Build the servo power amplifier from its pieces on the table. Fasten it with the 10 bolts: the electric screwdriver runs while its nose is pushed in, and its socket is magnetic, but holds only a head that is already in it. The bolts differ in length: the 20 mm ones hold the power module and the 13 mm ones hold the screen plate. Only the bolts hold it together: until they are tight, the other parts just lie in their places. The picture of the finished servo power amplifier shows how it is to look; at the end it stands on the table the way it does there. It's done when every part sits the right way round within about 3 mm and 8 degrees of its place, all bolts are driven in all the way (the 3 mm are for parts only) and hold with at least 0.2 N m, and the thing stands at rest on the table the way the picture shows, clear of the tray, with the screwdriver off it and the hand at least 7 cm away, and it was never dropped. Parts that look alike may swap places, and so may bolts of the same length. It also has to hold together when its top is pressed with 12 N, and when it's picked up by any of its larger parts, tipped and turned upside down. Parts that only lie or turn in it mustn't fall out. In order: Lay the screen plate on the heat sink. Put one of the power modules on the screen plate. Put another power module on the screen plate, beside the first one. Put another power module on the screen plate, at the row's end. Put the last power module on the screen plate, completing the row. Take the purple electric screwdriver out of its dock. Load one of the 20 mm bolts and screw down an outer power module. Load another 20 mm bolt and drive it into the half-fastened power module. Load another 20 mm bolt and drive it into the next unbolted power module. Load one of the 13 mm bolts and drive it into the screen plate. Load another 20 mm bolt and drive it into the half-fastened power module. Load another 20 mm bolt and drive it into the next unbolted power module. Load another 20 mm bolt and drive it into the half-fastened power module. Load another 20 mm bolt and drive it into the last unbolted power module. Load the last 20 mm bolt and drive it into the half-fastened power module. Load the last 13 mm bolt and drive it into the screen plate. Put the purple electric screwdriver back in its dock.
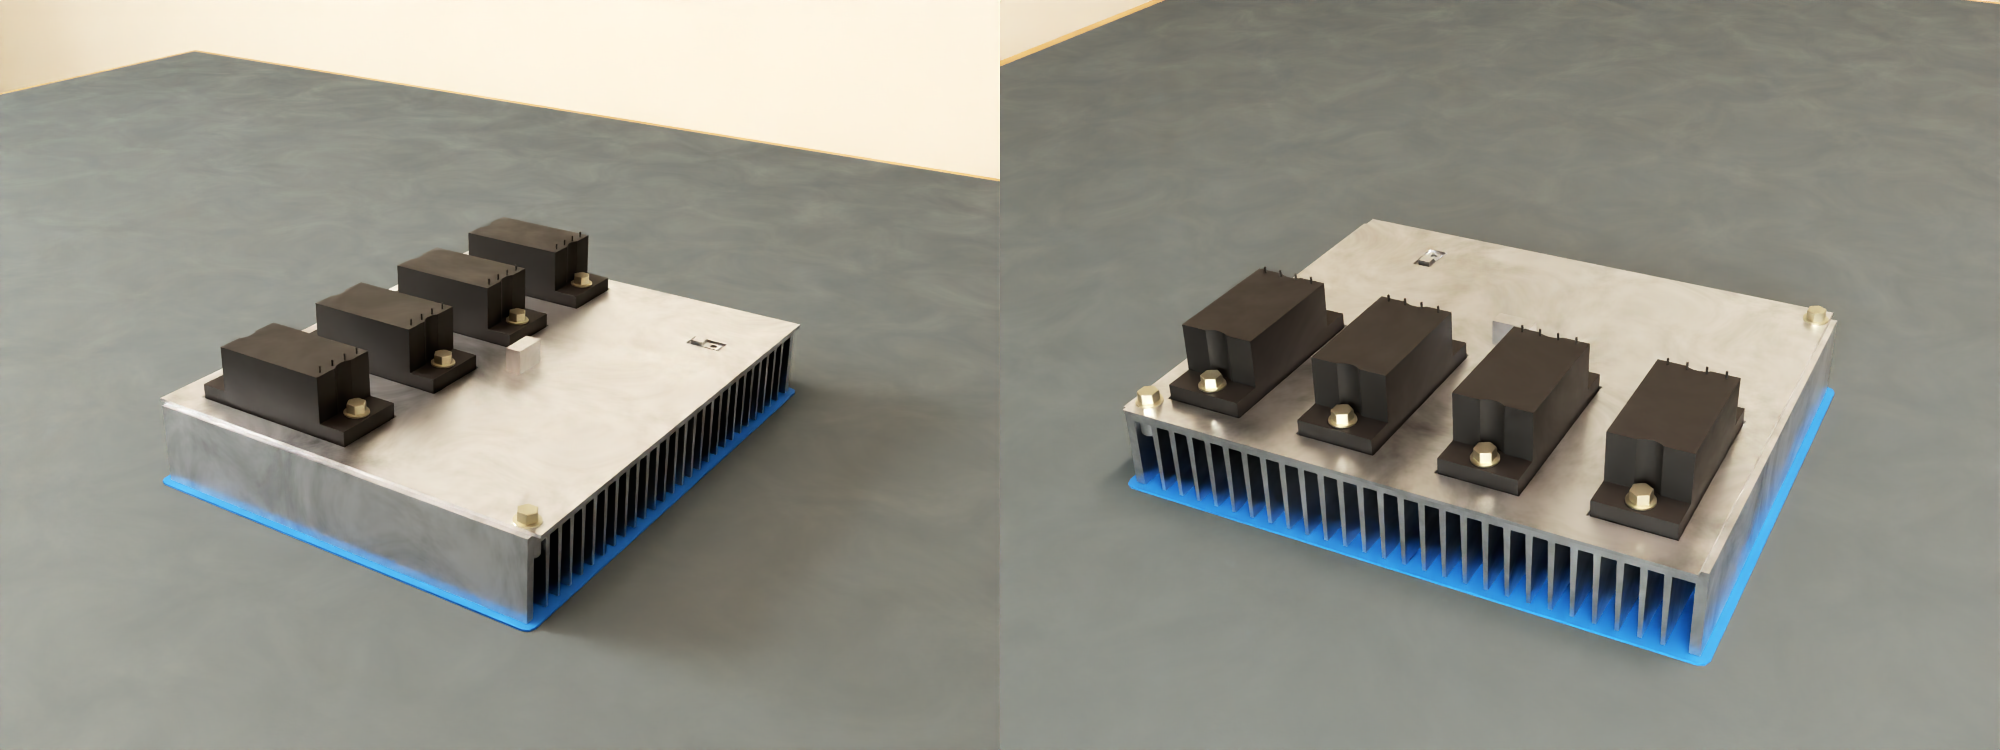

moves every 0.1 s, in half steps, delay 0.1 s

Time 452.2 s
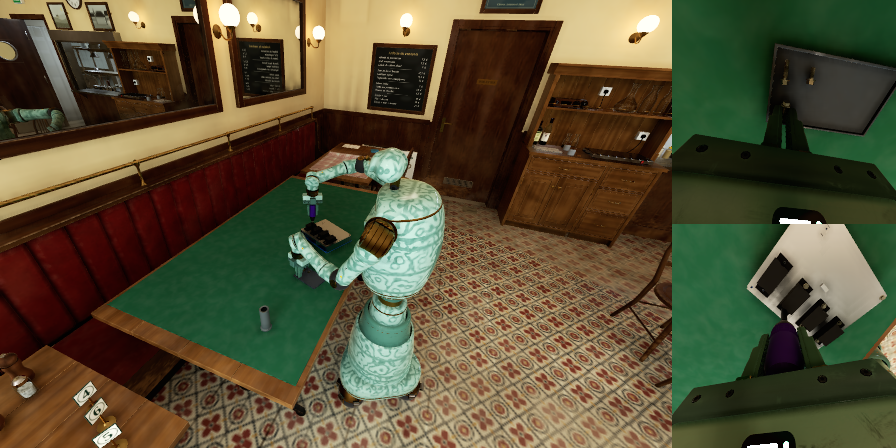C531 R469705610501600500599499515037e536631628 L458749526500600500574500433007e509707476

R500506500
hold
hold
R501506499 L500500500499500499493
hold
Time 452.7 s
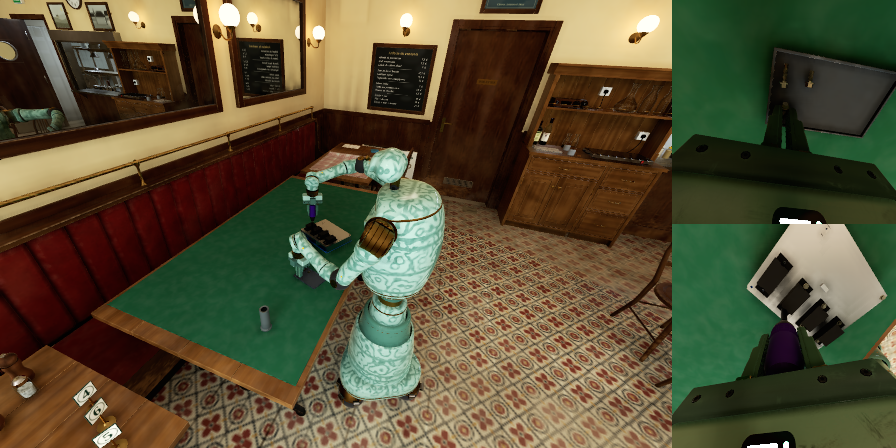C531 R469705610501600500599499515037e536631628 L459749526500600500574500433007e510707476

R500506500
hold
hold
hold
hold
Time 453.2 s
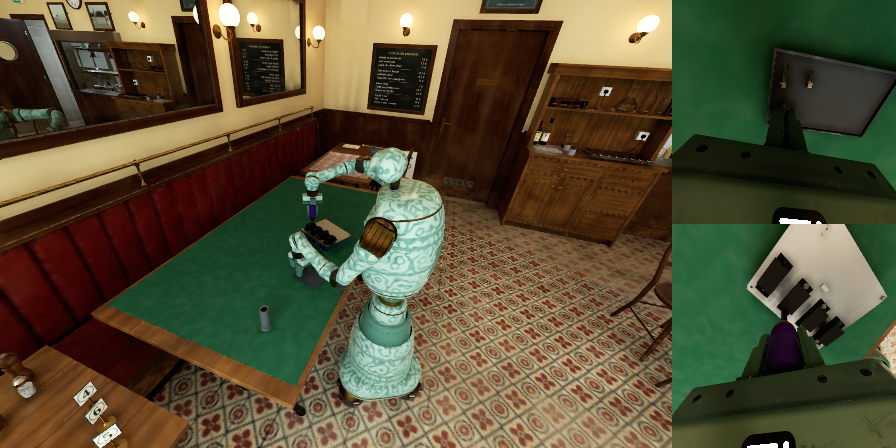C531 R469705610501600500599499516037e536631628 L459749526500600499574499433004e509707477

R500506500
hold
hold
hold
R500508500
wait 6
R501508501
hold
hold
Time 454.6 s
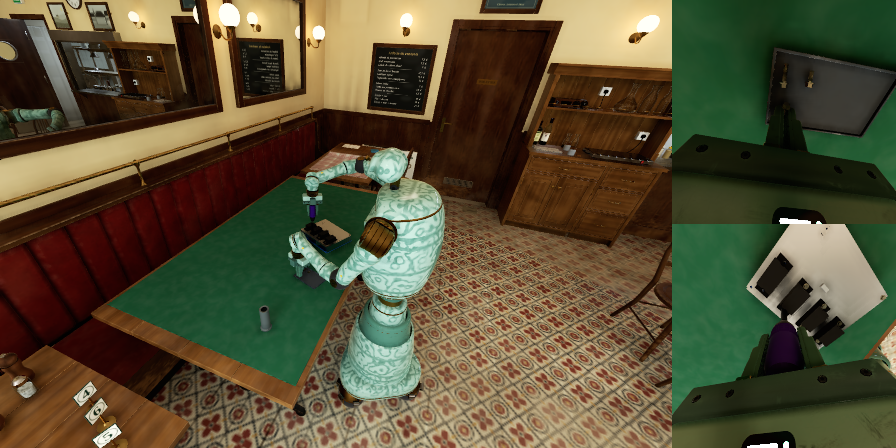C531 R469706610501600500599499515037e536632628 L459749526500600499574499433004e509707476

R500508500
hold
hold
hold
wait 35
R500504500 L500498500
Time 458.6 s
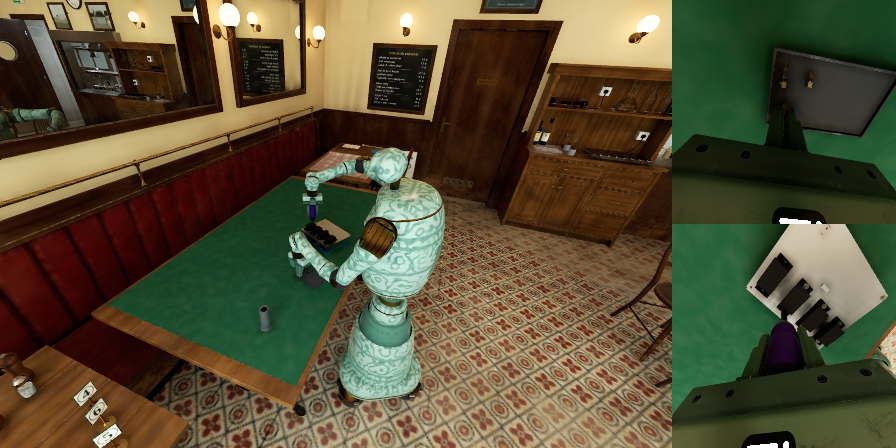C531 R469706610501600500599499515037e536632628 L459749526500600499574499433004e509707476

R501498501 L500492500
R500490500 L500484503501502501500
R500478500 L499478501500504503500
R497460492 L499474501499512504500
R494444478 L499470501500524508500
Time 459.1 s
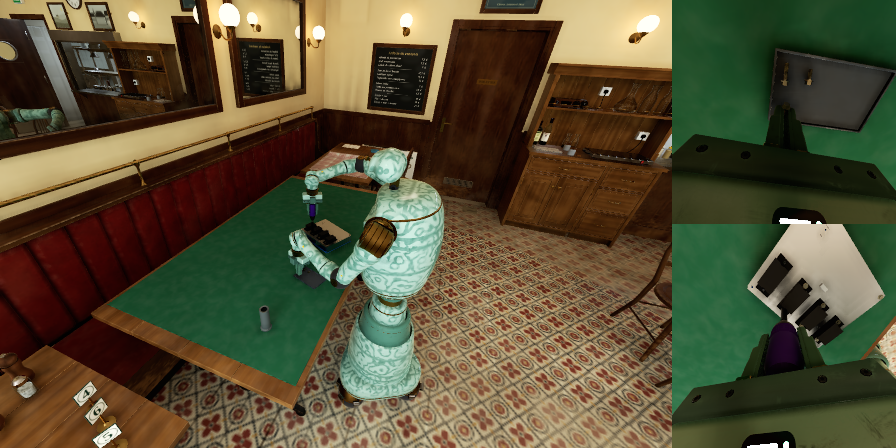C531 R469703610501600500599499515037e537630628 L458746526499600499572501431004e510707478

R489446462 L499476501499536513500
R481452447 L496484504498546517500
R474462431 L493488507496552518500e475502463
R469472419 L493488510495554520500
R469482413 L493490510492554520500
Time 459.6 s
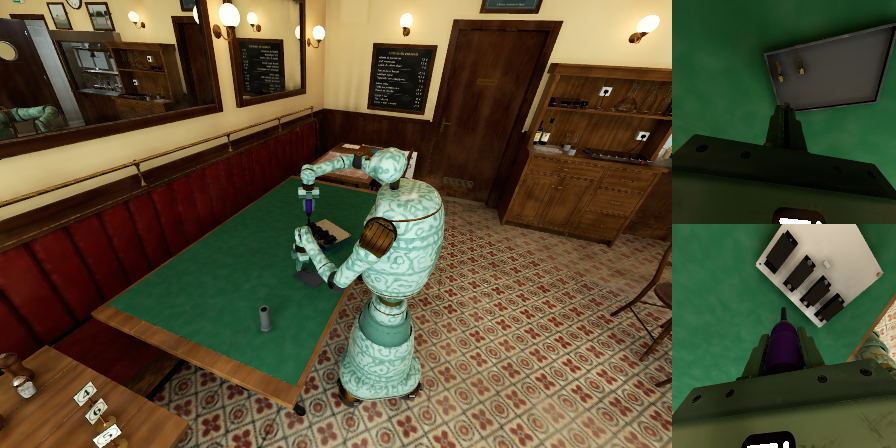C531 R464691596501600500599499515037e532624623 L457741528484599500539507408004e507707473

R471492412 L493492510489554520500
R471498412 L493494510489554520500
R471502412 L493494510486552520500
R469502410 L495494509485552522500e467486474
R469502413 L495494509484552520500
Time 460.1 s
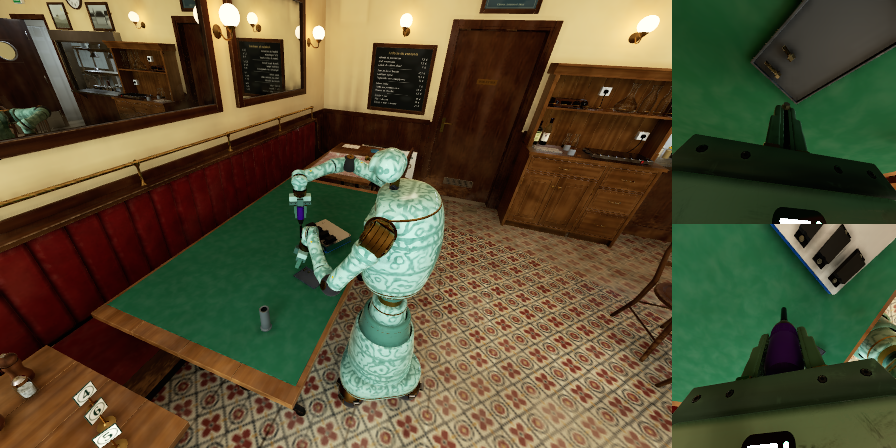C531 R455690572501600500599499515037e519624609 L455739531465594502488498401004e500705465

R469500422 L493494510481550520500
R473498430 L493492513479550522500
R479496447 L495492511477548522500
R488496464 L497494511475546521500
R494496480 L496494513474546522500e470478497
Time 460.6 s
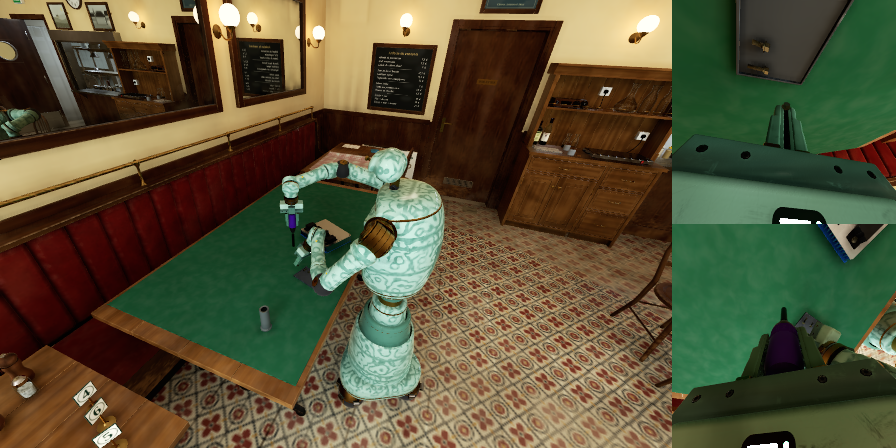C531 R447690554501600500599499515037e509625592 L453737534448586505446472420004e492701461

L496494513472546523500
L495494511471544522500
L493494510468542522500
L495494509467542524500
L496494510465540522500
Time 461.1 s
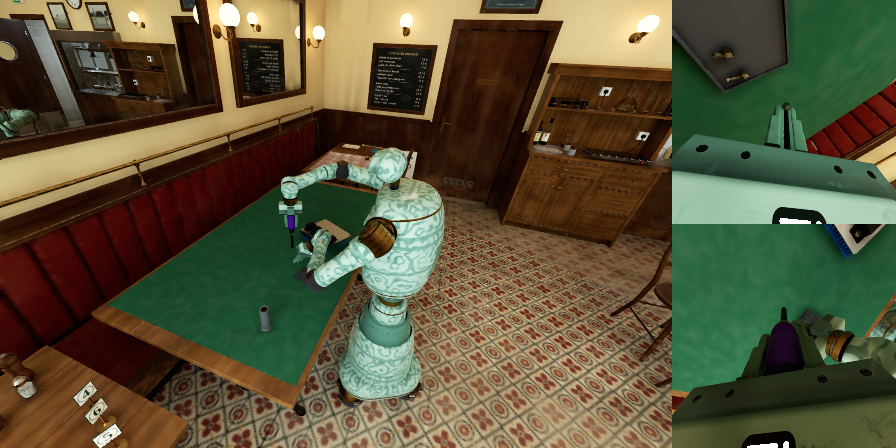C531 R447690552501600500599499515037e508626590 L451736537433574507430441461004e485696461

L495494511464538524500e479476516
L496494513463536525500
L495494511461536524500
L495494511458534524500
L493494510458532524500
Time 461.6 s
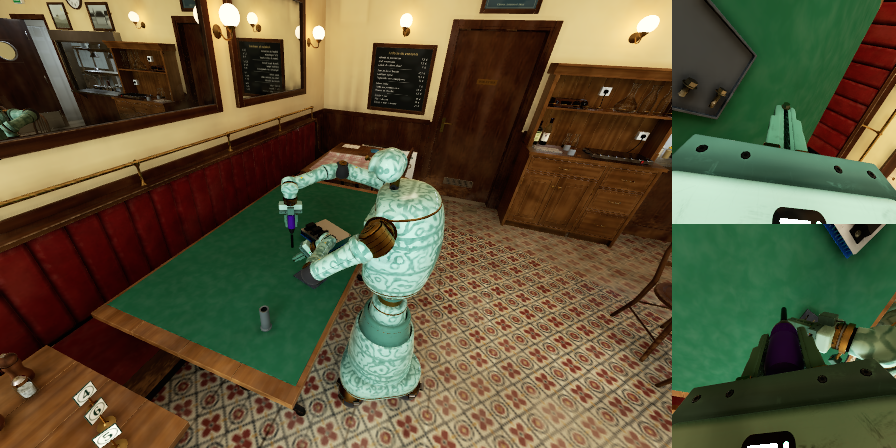C531 R447690552501600500599499515037e508626590 L449734541421560509441420511004e481690465

L495494511458530524500e489480526
L496494510455528524500
L497494511453526524500
L497496511453524524500
L497494511454524525500e498484531
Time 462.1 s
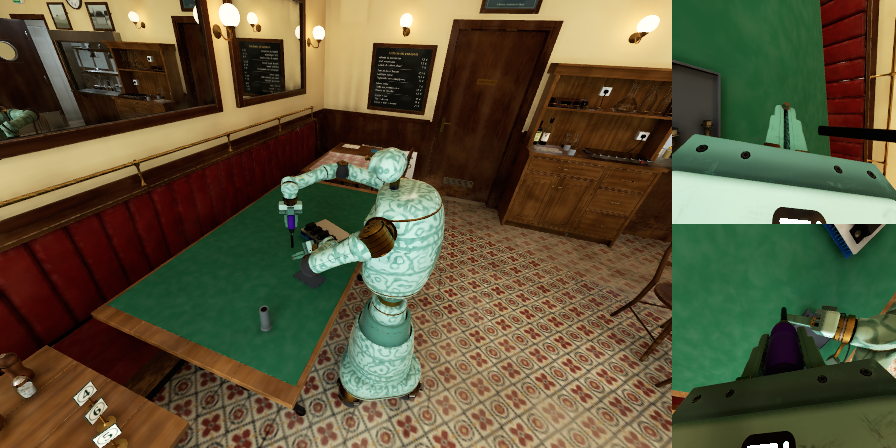C531 R447690552501600500599499515037e508626590 L447733544411544509469425558004e479686472

L496494510454522525500
L496494510451518525500
L499496510450516524500
L499496510450516524500
L497496511450514524500e509490534
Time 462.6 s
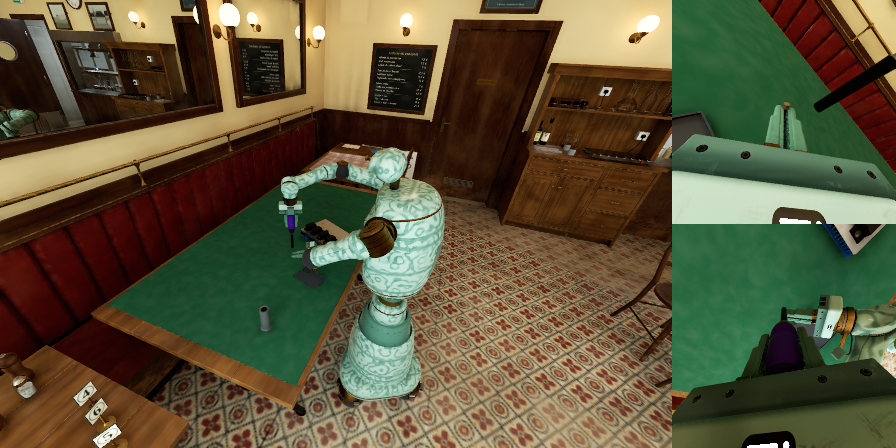C531 R447690552501600500599499515037e508626590 L446732547404526510498457590004e480683480

L499496510453510524500
L500494508458508521500
L502494507465506517500
L500492503475504512500
L501492501487502507500
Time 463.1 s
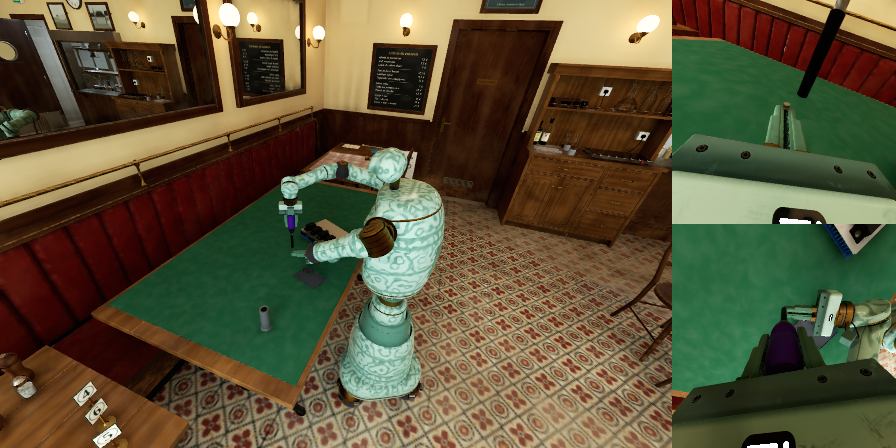C531 R447690552501600500599499515037e508626590 L446731549401511511511496599004e483682488

L500494500
L501496499499500501500
hold
hold
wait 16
L500496503
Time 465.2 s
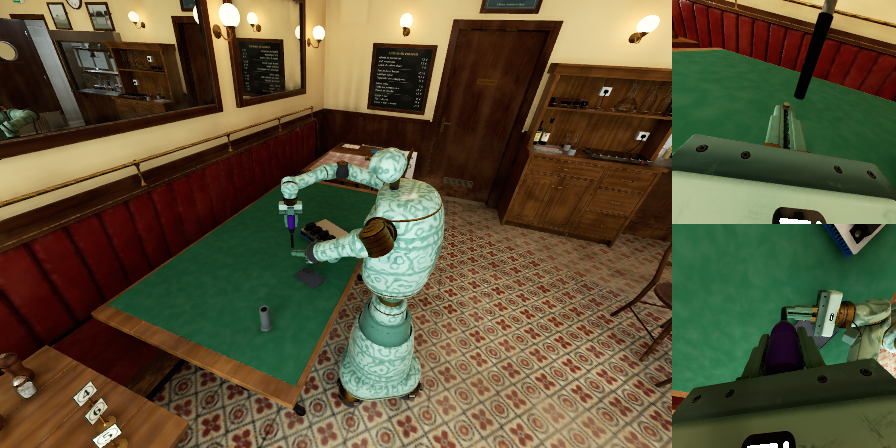C531 R447690552501600500599499515037e508626590 L446730549401509511511500599004e483681488

L497492511
L496488516
L498488514
L499488510
L500488503
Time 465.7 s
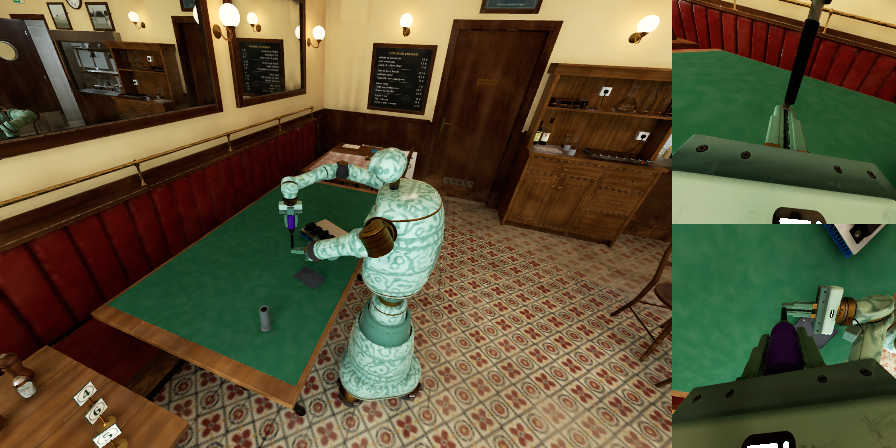C531 R447690552501600500599499515037e508626590 L445728553401509511511500599004e484680490

L501490499
L501490499500500500500
L501490499
L501488499e496492502
L501488499
